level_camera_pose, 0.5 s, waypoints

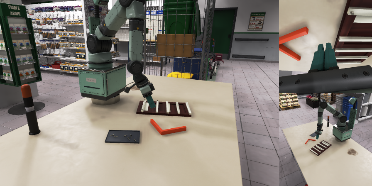R 70 371 902, 41 91 3, -12 2 99, 6. Camera 450, 0 32 95, 100 0 0
R517593476541591503488502599006

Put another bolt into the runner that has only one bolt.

R522598486559578520464503593000
